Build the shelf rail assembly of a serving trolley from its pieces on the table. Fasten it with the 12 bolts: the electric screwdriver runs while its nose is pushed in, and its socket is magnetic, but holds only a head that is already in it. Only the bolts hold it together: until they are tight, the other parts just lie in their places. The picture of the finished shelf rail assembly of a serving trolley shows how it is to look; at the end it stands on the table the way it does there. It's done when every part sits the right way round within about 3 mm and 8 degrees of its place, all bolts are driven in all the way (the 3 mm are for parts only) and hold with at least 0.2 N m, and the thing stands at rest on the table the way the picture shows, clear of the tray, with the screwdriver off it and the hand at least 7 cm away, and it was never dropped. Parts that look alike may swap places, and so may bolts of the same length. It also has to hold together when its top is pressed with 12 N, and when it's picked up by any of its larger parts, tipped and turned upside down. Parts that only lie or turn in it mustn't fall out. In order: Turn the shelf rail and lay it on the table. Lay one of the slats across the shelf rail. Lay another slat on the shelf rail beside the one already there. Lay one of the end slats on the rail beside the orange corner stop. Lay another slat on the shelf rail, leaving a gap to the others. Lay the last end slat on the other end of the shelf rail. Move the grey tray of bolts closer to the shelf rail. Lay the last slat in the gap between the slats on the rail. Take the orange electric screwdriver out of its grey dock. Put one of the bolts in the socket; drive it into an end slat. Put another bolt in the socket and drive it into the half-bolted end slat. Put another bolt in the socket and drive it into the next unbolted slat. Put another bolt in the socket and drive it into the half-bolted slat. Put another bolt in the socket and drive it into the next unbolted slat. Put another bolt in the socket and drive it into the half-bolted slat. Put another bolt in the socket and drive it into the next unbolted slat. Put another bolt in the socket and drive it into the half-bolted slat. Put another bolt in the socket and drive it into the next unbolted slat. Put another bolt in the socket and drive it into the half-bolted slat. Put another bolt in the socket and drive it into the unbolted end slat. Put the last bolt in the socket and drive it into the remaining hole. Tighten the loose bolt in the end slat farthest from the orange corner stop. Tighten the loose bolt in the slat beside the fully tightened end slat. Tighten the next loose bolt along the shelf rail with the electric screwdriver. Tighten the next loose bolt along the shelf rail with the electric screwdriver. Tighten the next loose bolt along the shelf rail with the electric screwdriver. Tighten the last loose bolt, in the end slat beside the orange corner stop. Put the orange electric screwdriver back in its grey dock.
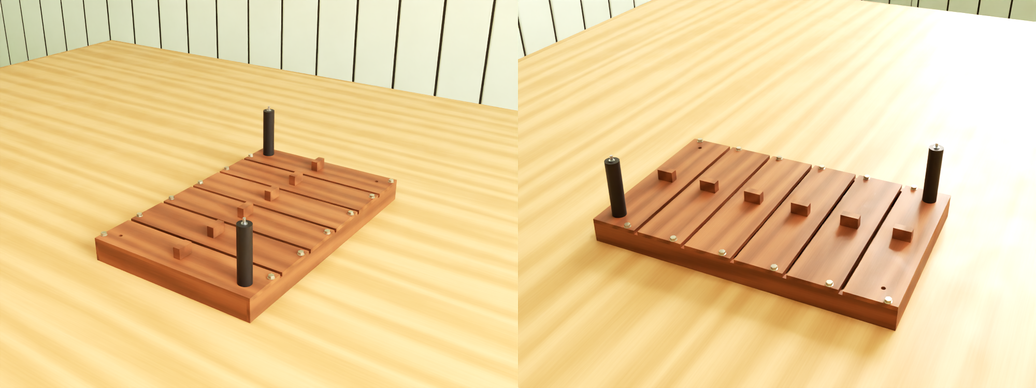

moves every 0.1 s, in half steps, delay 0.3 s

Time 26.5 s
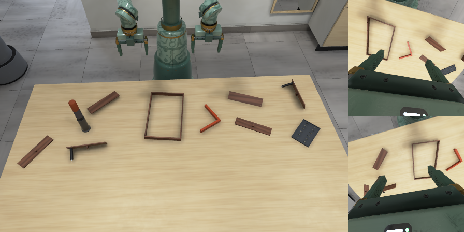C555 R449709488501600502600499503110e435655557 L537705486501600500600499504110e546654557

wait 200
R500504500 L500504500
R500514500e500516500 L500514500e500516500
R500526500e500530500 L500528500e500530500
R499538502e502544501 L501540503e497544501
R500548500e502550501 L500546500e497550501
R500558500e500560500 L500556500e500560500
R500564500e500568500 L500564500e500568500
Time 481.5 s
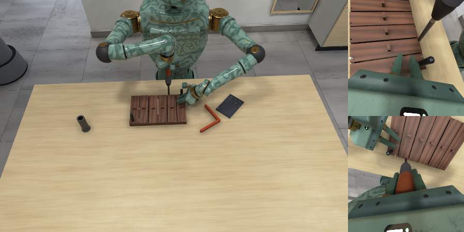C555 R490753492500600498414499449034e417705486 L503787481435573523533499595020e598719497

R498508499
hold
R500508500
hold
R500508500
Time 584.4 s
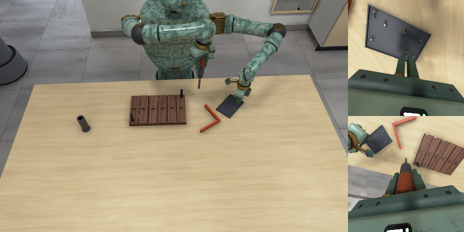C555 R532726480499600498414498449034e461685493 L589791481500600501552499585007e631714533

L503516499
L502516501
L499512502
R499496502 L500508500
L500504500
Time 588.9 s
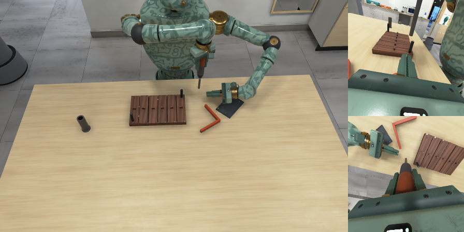C555 R532726480499600498414498449034e461685494 L540774482401513507507501600001e629733530

L479494505
L488496504
hold
hold
hold
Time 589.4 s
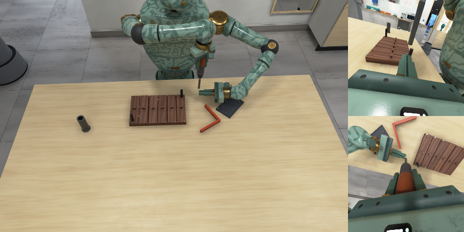C555 R532726480499600498414498449034e461685494 L531772483401508507507499600001e627735527

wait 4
L499498502498500499509
L499494502
L501490503
L500484500
L500482500e503488497
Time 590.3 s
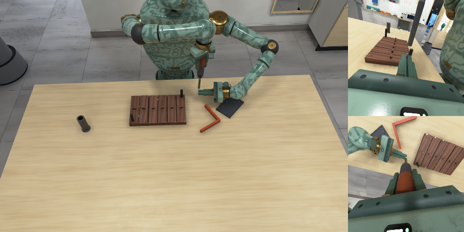C555 R532726480499600498414498449034e461685494 L530772483401509507507500600002e627735527

L498482499500500500509
L498482499
L497482501
L499486504
L499488504
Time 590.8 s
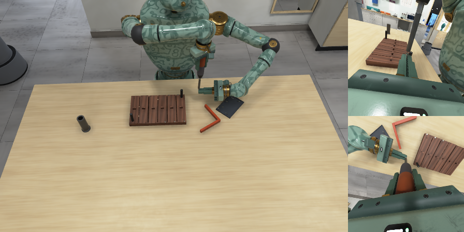C555 R532726480499600498414498449034e461685493 L530768483401509507507500600002e627733527

L501486503501500503500
L499486502
L500486500
hold
hold
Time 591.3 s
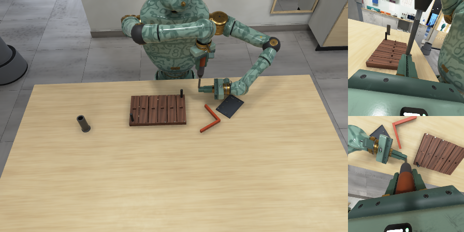C555 R532725480499600498414499449034e461685494 L530765483401509507507499600002e628732528

L499496502
L499500502
L500502500
L500502500
hold
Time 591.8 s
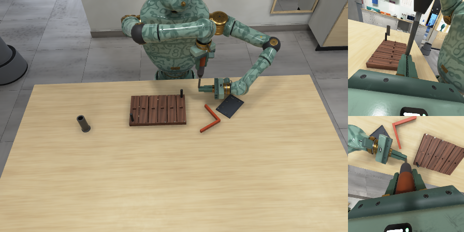C555 R532725480499600498414498449034e461684494 L530764483401509507507500600002e628732528

hold
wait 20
L499500502500500500518
hold
hold
L500498500
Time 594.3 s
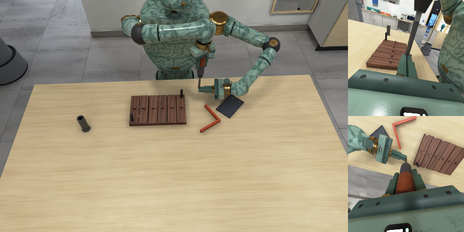C555 R532725480499600498414498449034e461685494 L530765483401508507507500600002e628732528

hold
R499492502
R497490501
R488486504
R472484506 L497500503498500499500
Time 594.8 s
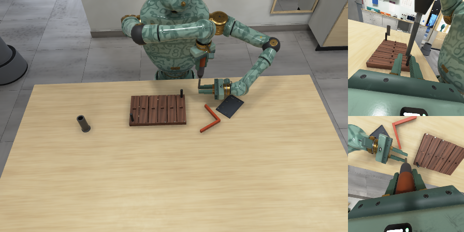C555 R532726480499600498414498449034e461685493 L530765483401508507507499600020e628732528

R450484512 L484504502498502493500
R429486517 L470512501498506484500
R411490519 L448522497495510470500
R400494519 L429528495490512460500e460460428
R398496520 L413530496489516451500
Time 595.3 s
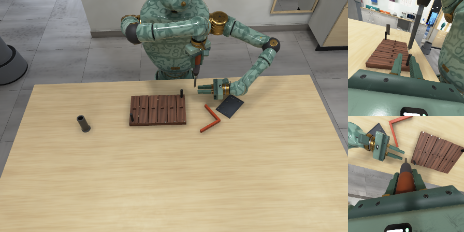C555 R524723482500600497414498449034e455683493 L528766483401512508508500600020e628732527

R401500521 L408532498490518444500
R409508522 L412538495490518444500
R420520522 L421542493490516449500
R428536519 L439542495493514458500
R433552517 L457536500495510470500
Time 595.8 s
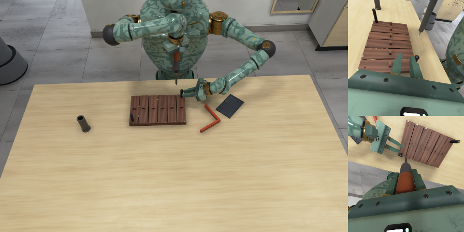C555 R499723487500600497414498449034e429683491 L508774482416551519523502597020e614720507

R440566515e436556498 L473530502496504483500e440478476
R449570514 L486526503
R465562512 L493518502
R479548509 L497510501
R491530505 L499504502
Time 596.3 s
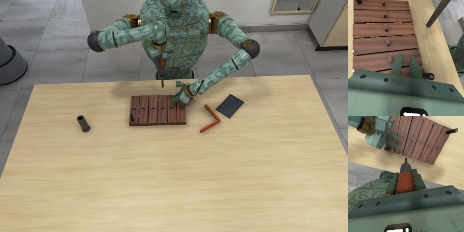C555 R481736491500600498414499449034e410693491 L495784481435573522532499595020e588706491

R497516503 L499500502500502500500
hold
hold
hold
hold
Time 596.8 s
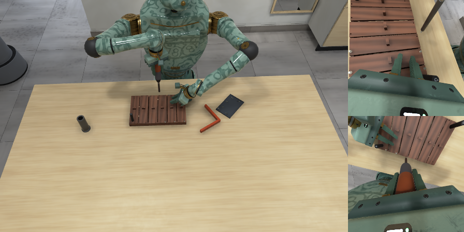C555 R477747492499600498414498449034e404701491 L494787481435573523532499595020e586708490

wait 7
R500500500
R500504494
R501508492
R500508494
R501506498
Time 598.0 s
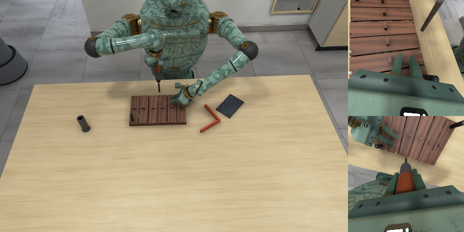C555 R477747492499600498414498449034e404701491 L494787481435573523533499595020e586708490

R500504500
R501504503
R501504503
R501504503
R499504502
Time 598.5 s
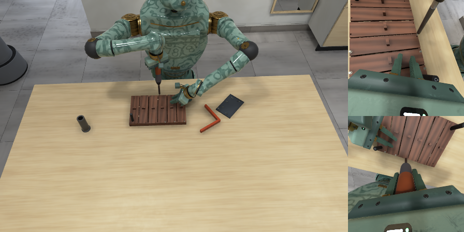C555 R477749491499600498414498449034e404703491 L494787481435573523533499595020e586708490

R499502502
hold
hold
hold
hold
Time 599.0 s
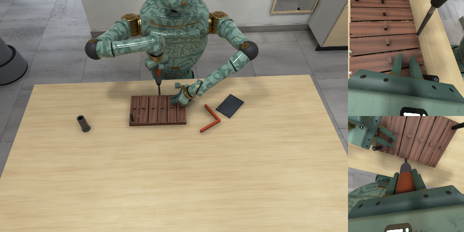C555 R477751491499600498414498449034e404704491 L494787481435573523533499595020e586708490

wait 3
R502498501
R502500501
R502502501
R501502503
R500500500
R499498497
R501498498
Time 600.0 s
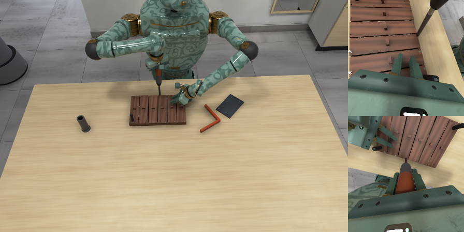C555 R478752491499600498414498449034e404704490 L494787481435573523533499595020e586708490

R504498501
R503498503
R500498504
R499500504
R497500503
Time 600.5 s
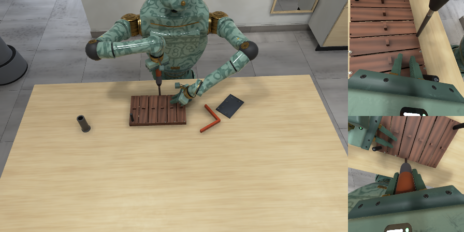C555 R478752490499600499414498449034e405704490 L494787481435573523533499595020e586708490

R495498502
R494498498
R497498497
R501498496
R505500498
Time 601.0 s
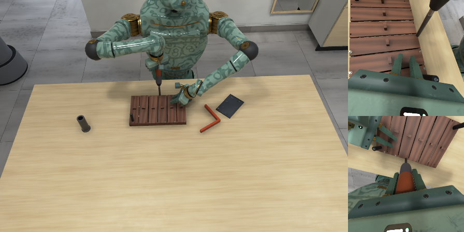C555 R477752491500600498414499449034e404705491 L494787481435573523533499595020e586708490

R507502498
R504500501
R499500504
R497502503
R497508501
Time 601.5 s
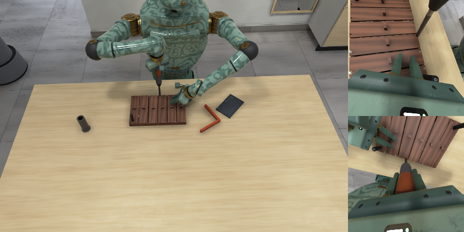C555 R478752490499600499414499449034e405705490 L494787481435573523533499595020e586708490

R499510502
R499510502
R500510500
hold
hold
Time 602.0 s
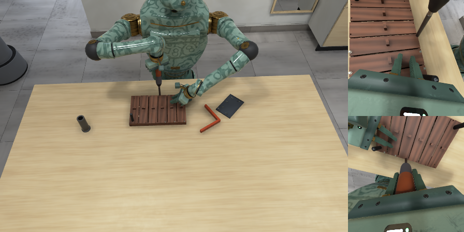C555 R478753491500600498414499449034e404705490 L494787481435573523533499595020e586708490

hold
hold
hold
hold
R499508502
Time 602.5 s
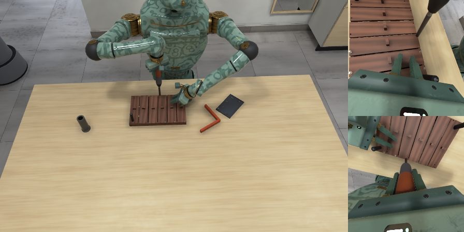C555 R478753491499600498414498449034e404705490 L494787481435573523533499595020e586708490

hold
hold
hold
R500508500
hold
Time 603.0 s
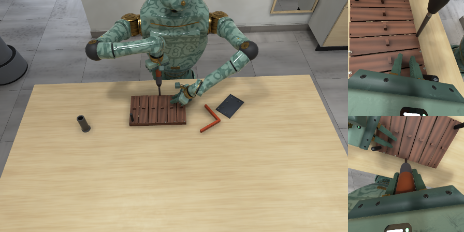C555 R478754491499600498414498449034e404705490 L494787481435573523533499595020e586708490

hold
hold
hold
hold
hold
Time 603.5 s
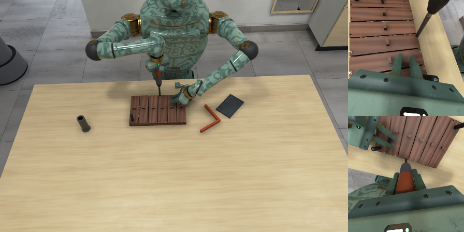C555 R478754491499600498414498449034e404706490 L494787481435573523533499595020e586708490

hold
hold
hold
R499506502
hold
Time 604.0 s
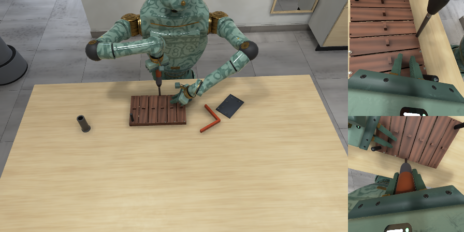C555 R478754491499600498414498449034e404706490 L494787481435573523533499595020e586708490

R499508502
R500508500
hold
hold
hold
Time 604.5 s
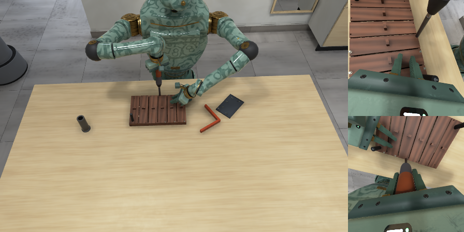C555 R478754491499600498414498449034e404706490 L494787481435573523533499595020e586708490

R499506502
hold
R499506502
hold
hold
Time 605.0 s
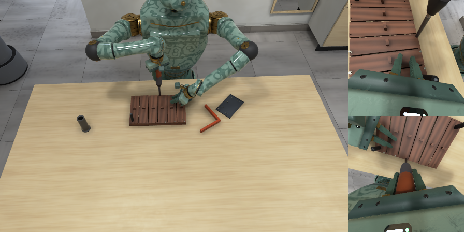C555 R478754491499600498414498449034e404706490 L494787481435573523533499595020e586708490

hold
hold
hold
hold
hold
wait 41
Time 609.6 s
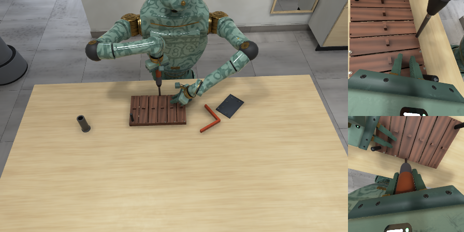C555 R478754491500600498414498449034e404706490 L494787481435573523533499595020e586708490

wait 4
L500502500
R502506501 L500504500
R502504501 L500506500
R500502500 L500508500
R500500500 L497510501
R500498500 L497510501
R499496502 L500508500
R499494502
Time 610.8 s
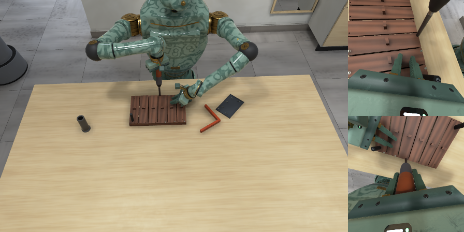C555 R478754491499600498414498449034e404706490 L494788481435573523533499595020e586709490

R497490501 L503506499
R500484500
R500476500
R502474501
R504468500 L503504497
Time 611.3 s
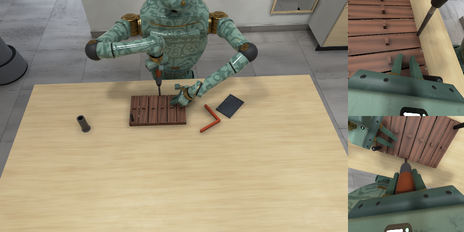C555 R477753491500600498414499449034e404705490 L494789481435572523533499594020e586710490

R512460498 L503502497
R519456497 L503496497
R523454496 L505486498
R525456497 L512470498501498498500
R527458498 L522462498503494497497
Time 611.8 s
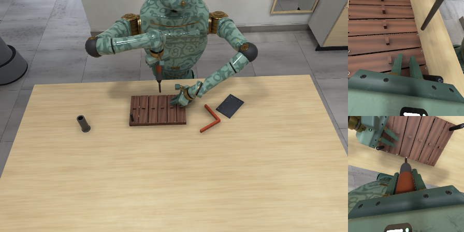C555 R479744491499600498414498449034e406700491 L494789481435572523533499594020e586710490

R529458497 L536466497510484491509
R530458495 L546476499519472484497e514448519
R530460495 L555488498529458475500
R532464495 L560500500536446469500
R538470498 L566506502539436466497e512462520
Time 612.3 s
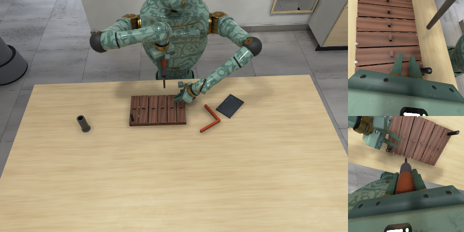C555 R486734489499600498414498449034e413693490 L500781480437575521524493597019e589704493

R542480497 L568510501539430466500e521478519
R548490493 L567512499537428465500e521486517
R549496491 L563512499533428466500e518486516
R548502493 L564514502530426467500e519490516
R546502492 L564510502528426468500e523492518
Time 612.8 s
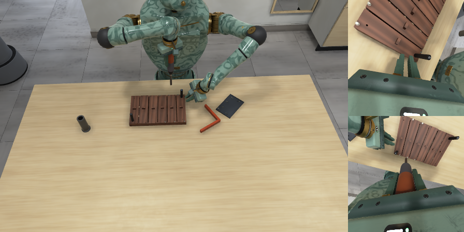C555 R496726487499600498414498449034e423687490 L515781479449584516465462586011e593692498

R546500492 L560508500524426471500e526500517
R548496493 L558506499520428471500e528508515
R548496493 L560510500518426471500e532516517
R548494493 L563512499515422472500e535522516
R548494493 L563514499513418473500e540530518
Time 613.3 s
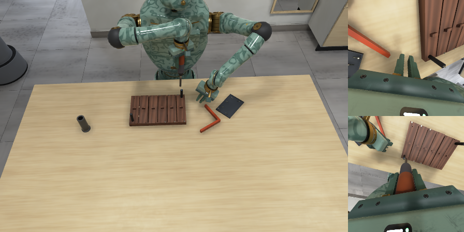C555 R509727485499600498414498449034e435686489 L531784477465593510412464532011e599690503

R549490496 L563508499510418474500e539534520
R548502498 L563512503508418475500e541548521
R547502489 L562508495505418476500e542548525
R543498493 L558506495502424479500e534544522
R536494501 L551506501498434482500e525534518
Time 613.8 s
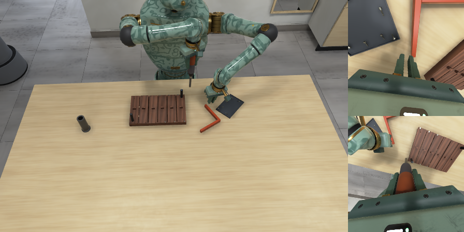C555 R522726483499600498414498449034e448685490 L547788476484599504409487460011e609697507

R525502497 L538510502499452487500e519530512
R516500491 L525506497499472491500
L512502498500488496500
R500494504
hold
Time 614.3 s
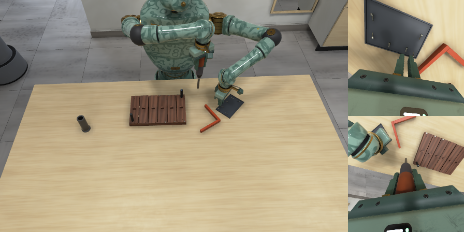C555 R531727481499600498414498449034e459686493 L562791473498600500445499417011e618707513

hold
hold
R499496502
hold
L499498502
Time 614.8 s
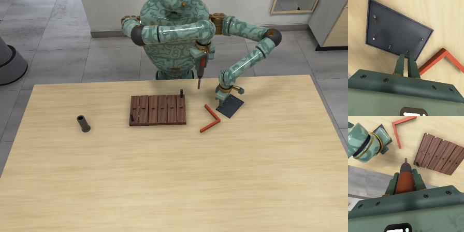C555 R532727481499600498414498449034e460686493 L563791473500600499447499415011e618708513

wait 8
L502502501500502500500
L503506499500506500500
L505512498500510500500
L507516498500514500500
L507516498500512500500
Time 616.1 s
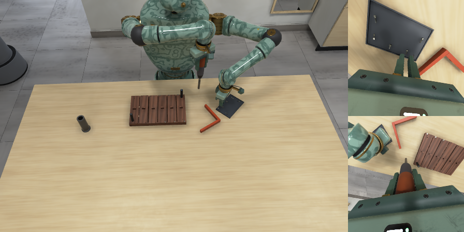C555 R532727481499600498414498449034e460686493 L563791473500600499447499415011e618708513

L503514499498506499500
L500510500498502499500
L499506502
L500504500
L498502499
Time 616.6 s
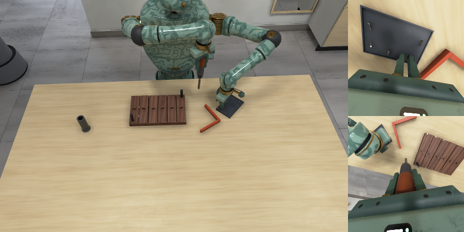C555 R532727481499600498414498449034e460686493 L564795472500600499439499420011e618710513

hold
hold
L499500502500500500489
hold
hold
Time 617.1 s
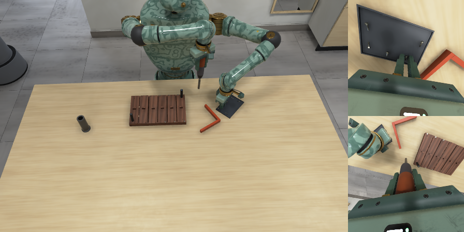C555 R532727481499600498414498449034e460686493 L564796472500600499439499421011e618710512

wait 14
L499498502
L499496502
L502492501
L507488498
L510490497e507504509
L513494494
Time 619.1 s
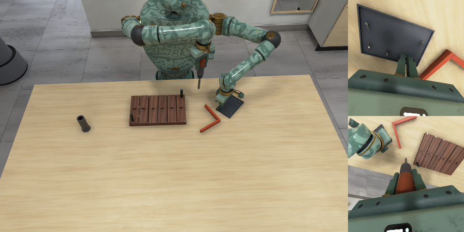C555 R532727481499600498414498449034e460686493 L564796472500600499439499421006e618710512

L513500494e507512505
L509506495
L503508497
hold
L499502504500500500514
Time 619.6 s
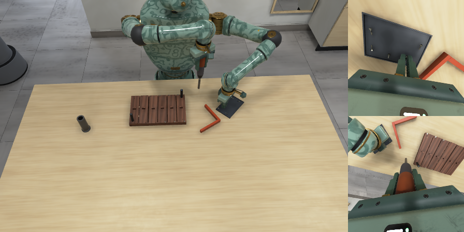C555 R532727481499600498414498449034e460686493 L566795471500600499439499421006e620711514

L499502502500500500505
L500500500
hold
L499498504
L496498505
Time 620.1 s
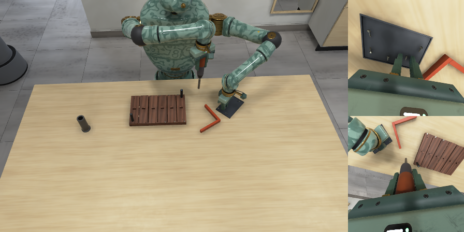C555 R532727481499600498414498449034e460686493 L567796471500600499439499421012e620712514

L493498506
L491498507
L493500506
L497502503
L499502502
